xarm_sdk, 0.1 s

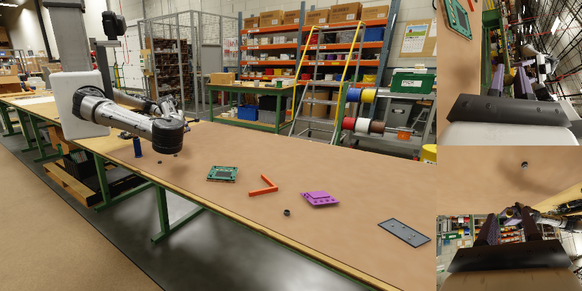R 396 -96 215, 32 55 -77, -86 50 0, 44. L 460 -14 182, 4 -100 7, -33 5 94, 22. Base. Camera 170 -1258 537, 34 88 -35, 93 -37 -2
right.set_servo_cartesian([396.3, -95.9, 215.1, 179.8, 39.8, -120.4])
right.set_gripper_position(398)
left.set_servo_cartesian([459.8, -14.3, 182.0, 85.8, -19.1, 3.4])
left.set_gripper_position(198)
base.move(0.0, 0.0, 0.0)

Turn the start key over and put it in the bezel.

right.set_servo_cartesian([404.0, -79.6, 206.1, 179.6, 39.9, -120.6])
left.set_servo_cartesian([460.6, -4.3, 189.2, 86.4, -12.2, 9.8])
left.set_gripper_position(136)
